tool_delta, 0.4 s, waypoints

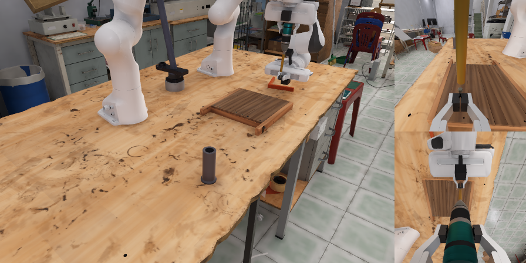R 366 234 1221, -1 100 -1, 80 0 -60, 35. L 372 433 1227, -59 9 -80, -81 0 59, 2. Camera 560, 0 50 87, 100 0 0

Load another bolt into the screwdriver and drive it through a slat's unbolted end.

R500500499499500500465 L502500499500498500501
